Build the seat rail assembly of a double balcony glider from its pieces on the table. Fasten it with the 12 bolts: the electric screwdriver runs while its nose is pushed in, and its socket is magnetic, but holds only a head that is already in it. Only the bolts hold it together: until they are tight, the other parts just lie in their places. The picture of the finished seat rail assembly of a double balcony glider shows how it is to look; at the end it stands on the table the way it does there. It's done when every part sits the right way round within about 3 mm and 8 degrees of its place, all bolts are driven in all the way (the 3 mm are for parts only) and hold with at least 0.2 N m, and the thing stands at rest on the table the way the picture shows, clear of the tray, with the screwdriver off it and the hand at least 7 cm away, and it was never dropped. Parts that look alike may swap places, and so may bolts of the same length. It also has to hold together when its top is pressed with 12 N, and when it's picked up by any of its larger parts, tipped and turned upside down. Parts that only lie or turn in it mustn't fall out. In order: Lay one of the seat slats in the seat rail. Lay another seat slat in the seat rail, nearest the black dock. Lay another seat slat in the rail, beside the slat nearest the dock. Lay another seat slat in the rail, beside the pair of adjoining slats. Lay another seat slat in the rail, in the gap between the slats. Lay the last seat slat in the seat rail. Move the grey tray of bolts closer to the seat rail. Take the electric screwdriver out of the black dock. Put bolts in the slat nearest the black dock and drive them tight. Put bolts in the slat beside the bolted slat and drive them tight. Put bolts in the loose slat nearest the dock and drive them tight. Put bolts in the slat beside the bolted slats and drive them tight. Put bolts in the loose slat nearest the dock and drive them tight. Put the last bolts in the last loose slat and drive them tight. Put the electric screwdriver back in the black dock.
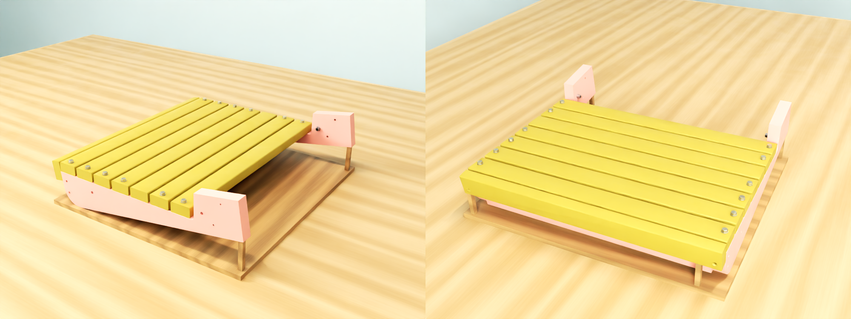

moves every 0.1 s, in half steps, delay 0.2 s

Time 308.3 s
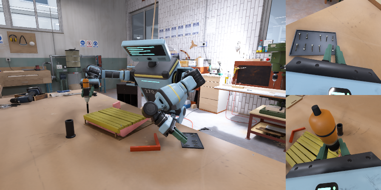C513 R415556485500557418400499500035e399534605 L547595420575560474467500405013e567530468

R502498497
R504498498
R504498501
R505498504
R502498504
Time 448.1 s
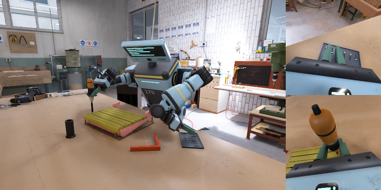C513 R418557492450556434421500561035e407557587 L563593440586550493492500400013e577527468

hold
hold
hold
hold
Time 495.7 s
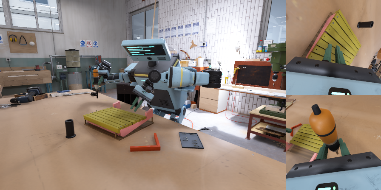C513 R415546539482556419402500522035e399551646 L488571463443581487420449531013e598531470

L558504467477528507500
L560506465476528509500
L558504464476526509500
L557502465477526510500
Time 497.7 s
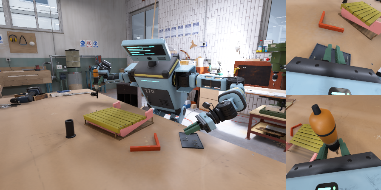C513 R415546538482556419402500522035e399551645 L550592431413550502502499600013e638543491

L500502500
hold
hold
hold
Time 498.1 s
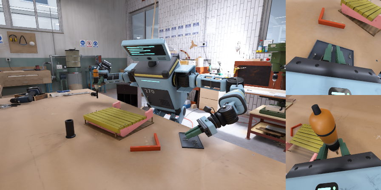C513 R415546539482556419402500522035e399551645 L550594431414550503503499600013e638544491

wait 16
L500502500
L501506498497500500500
L501510496
L500510497
L500508500
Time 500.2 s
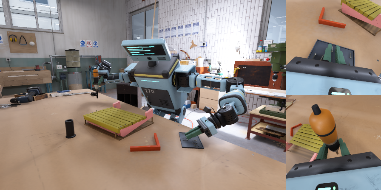C513 R415546539482556419402500522035e399551645 L550595430413550502503501600013e638544491

L500508500
L500508500
L499508502
L500506500
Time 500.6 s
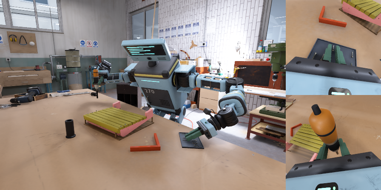C513 R415546539482556419402500522035e399551645 L550597430413550502503501600013e637544490

L500506500
hold
L500500500
hold
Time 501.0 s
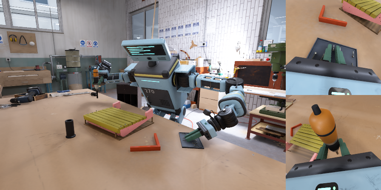C513 R415546539482556419402500522035e399551645 L550598430413550502503501600013e637545490

hold
hold
hold
hold
L502500501500500500487
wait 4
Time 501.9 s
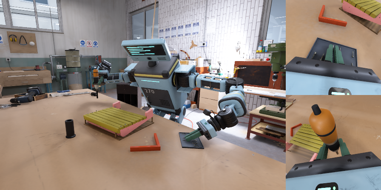C513 R415546539482556419402500522035e399551645 L550598430413550502503501600006e637544490

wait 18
L500498500
L500486500
L499466502
L485442506497502490500
L469424511493506482500
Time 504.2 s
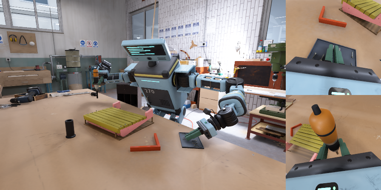C513 R415546538482556419402500522035e399551645 L550594430413550502503501600006e638544491

L454428518492510474500
L443444522492510468500
L437462523488510466500
L437472520488510466500
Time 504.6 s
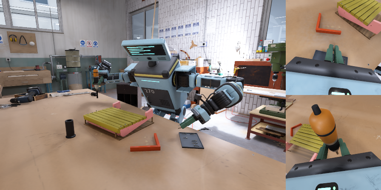C513 R415546539482556419402500522035e399551645 L541580434424565504509505599006e635542488

L437476520488512466500
L437478520487512465500e430480454
L440482519487510465500
L440488519488510466500
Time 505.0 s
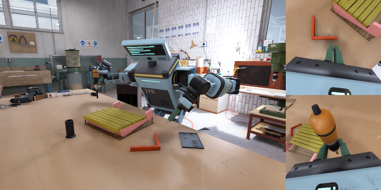C513 R415546538482556420402500522035e398551645 L527574438444583503520510598006e622539478

L441492521488510466500
L441492521488512466500
L441492521488512466500
L438494518487510465500
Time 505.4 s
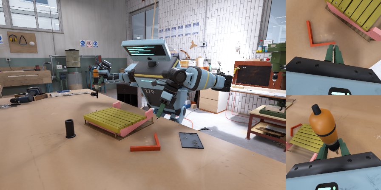C513 R415546538482556420402500522035e398552645 L514572442467594498530512594006e603534470

L439496517487510465500
L438498518488512466500e388466498
L441502518488512466500
L442502516488510466500
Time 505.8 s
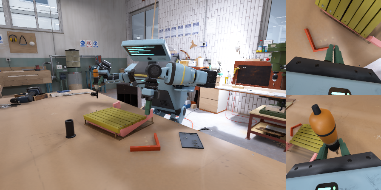C513 R415546538482556420402500522035e399551645 L500571446493599491541511590006e579528468

L443506515488510466500
L443504512488512466500
L446508514489510469500
L449512517488510473500e404494543
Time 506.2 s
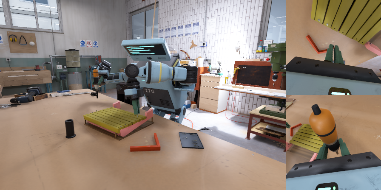C513 R415546538482556420402500522035e399551646 L488572449518597483551506586006e554524472

Re498502499 L463518512490508480500e429492536
L478520506494504488500
L490516503499502494500
L499518502
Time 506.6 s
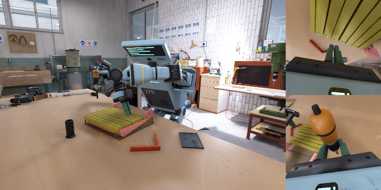C513 R415546539482556419402500522035e398551645 L479575452532592475556503583006e538523480

L498510499
L500510500
L500508500
L500506500
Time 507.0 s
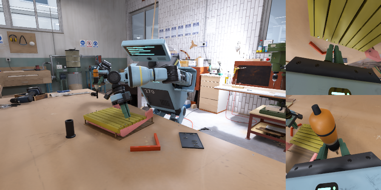C513 R415546539482556419402500522035e398551645 L479578452533591476556502583006e537525480

L499506502
hold
L500502500
hold
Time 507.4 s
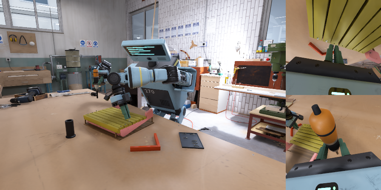C513 R415546539482556419402500522035e398551645 L479579452532591476556502583006e537525480

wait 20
L502504501
L503508502
L502508501
L500506500
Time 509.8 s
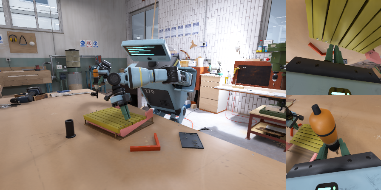C513 R415546539482556419402500522035e398551645 L479580452532591475557502582006e537526480

L500504500
L500502500
L500502500
L500504500
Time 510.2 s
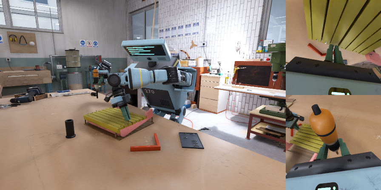C513 R415546539482556419402500522035e398551645 L479581452532591476556502583006e537526480

L500504500
L498504499
L499506502
L500506503
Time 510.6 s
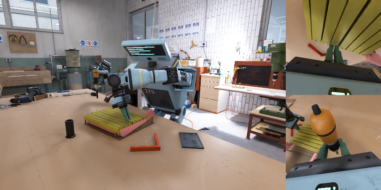C513 R415546539482556419402500522035e398551645 L479582452532591476556502583006e537527480

L500506503
L499506502
hold
L499502502
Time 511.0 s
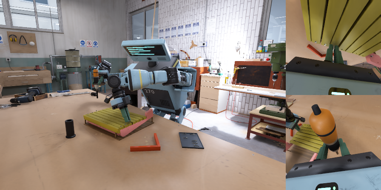C513 R415546539482556419402500522035e398551645 L479583452532591475556502583006e537527480

hold
hold
hold
hold
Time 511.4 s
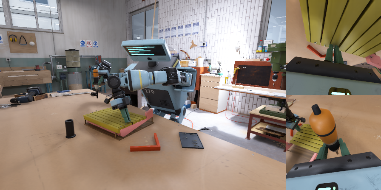C513 R415546539482556419402500522035e398551645 L479584453532591475556502583006e537528480

hold
hold
hold
hold
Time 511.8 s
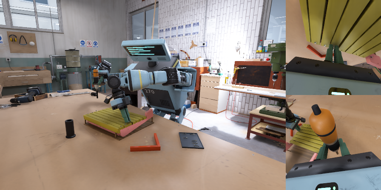C513 R415546539482556419402500522035e398551645 L479584453532591475556502583006e537528480

hold
hold
hold
hold
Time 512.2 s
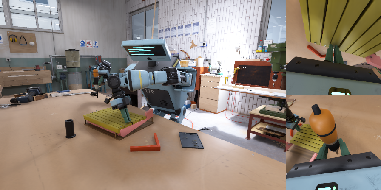C513 R415546539482556419402500522035e398551645 L479584453532591475556502583006e537528480

hold
hold
hold
hold
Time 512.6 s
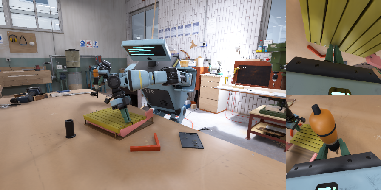C513 R415546539482556419402500522035e398551645 L479584453532591475556502583006e537528480

hold
hold
L503500500
L504500501
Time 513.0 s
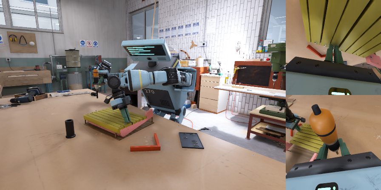C513 R415546539482556419402500522035e398551645 L479584453532591475556502583006e537528480

hold
hold
hold
hold
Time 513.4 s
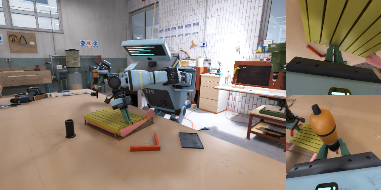C513 R415546539482556419402500522035e398551645 L479584453532591475556502583006e537527479

hold
hold
hold
hold
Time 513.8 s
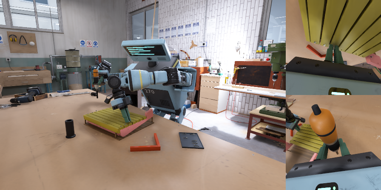C513 R415546539482556419402500522035e398551645 L479584453532591476556502583006e537527479

hold
hold
hold
hold
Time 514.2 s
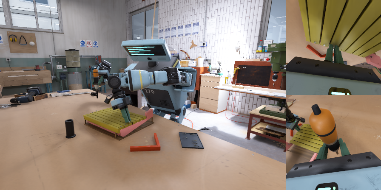C513 R415546539482556419402500522035e398551645 L479584453532591476556502583006e537527479

hold
hold
L500498500500500500515
L500498500500500500505
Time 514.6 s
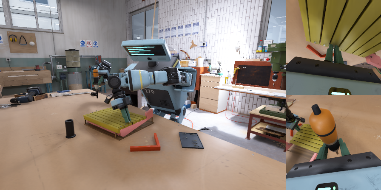C513 R415546539482556419402500522035e398551645 L479584453532591476556502583006e537527479

hold
hold
hold
hold
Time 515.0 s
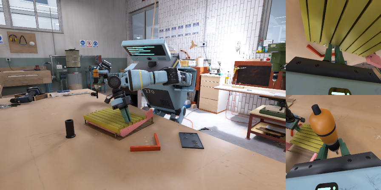C513 R415546539482556419402500522035e398551645 L479584453532591476556502583011e537527479

hold
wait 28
R501498498
R503492490500504500500 L502486501
R505488474500508500500 L504468501500500503505
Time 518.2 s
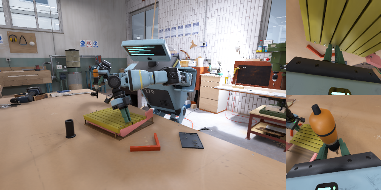C513 R415546538482556419402500522035e398551645 L479584453532591476556502583011e537527479

R511488446500514500500 L521458499504498511500
R515490421500522500500 L540458498511498519500
R518492408499526502500 L554468496516498525497
R519496406499528502500 L559478495518496529500
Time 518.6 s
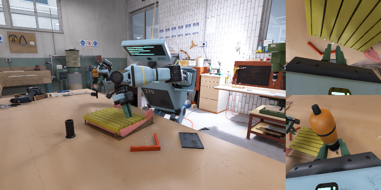C513 R417544528473557422405500532035e397553626 L483576453526594479556503583016e546523476

R519504403499528502500 L564484496518496532500e620500468
R520512402500528500500 L565490497518496532500
R520520412500526500500 L565496497520496533500
R520524425499522502500e530482422 L565500497520496533500
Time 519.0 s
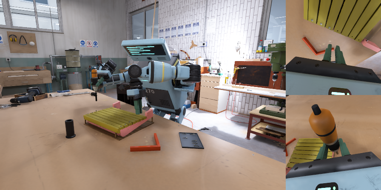C513 R421545507458557429414500551035e402552598 L497572452503600492553505585013e571523469

R513524450499516502500 L565500494518496532500
R505524476 L565500494518496532500
R502518494498502499500 L565502497520496533500e607526519
R502512501 L566508496520496533500
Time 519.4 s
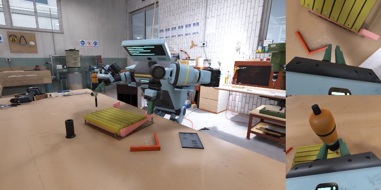C513 R424551495450557435421499561035e407551586 L511572451479598505549506587013e596530469

R502506501 L568510494518496532500
R502506501 L568510494518496532500
L564512496518496532500
R499502502 L562514495518498532500
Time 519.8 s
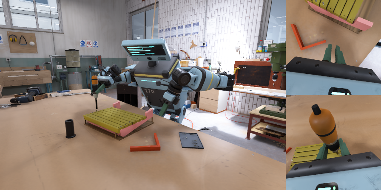C513 R424553495450557435421500561035e407553587 L526574450456588518545505589013e617536476

R499502502 L564518496518498532500
L568524497520496533500
R502500501 L565530497520496533500
L560536493518496532500
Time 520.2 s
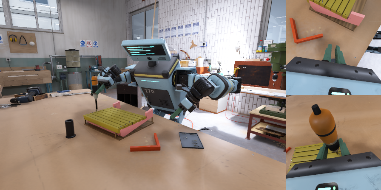C513 R424554495450557435421500561035e407553587 L540578449435571527542503591013e632541486

R500500500 L554548491515498527500
L547558491511498521500
L529556495509498514500
L514546498
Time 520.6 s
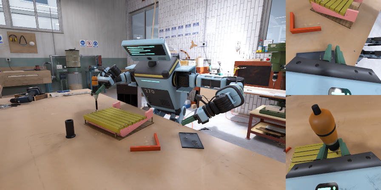C513 R424554495450557435421500561035e407553587 L552588447422553533539501592013e638543491

L504528501
L500510500
hold
hold
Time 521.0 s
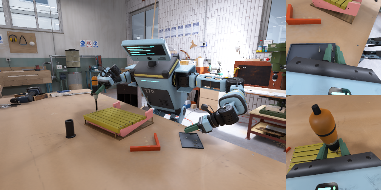C513 R424554495450557435421500561035e407553587 L554594447420550534539500592013e637544490

hold
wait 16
R499500504
R497502508
R494504511
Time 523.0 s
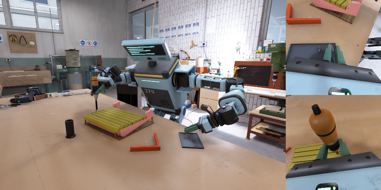C513 R424554496450557435421500561035e407553587 L553594447420550534539500592013e637544490

R494502508
R496500505
R498500503
R499502502
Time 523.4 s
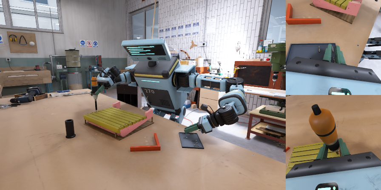C513 R422555497450557435421500561035e406554589 L553594447420550534539500592013e637544490

R500502500
R502502501
hold
hold
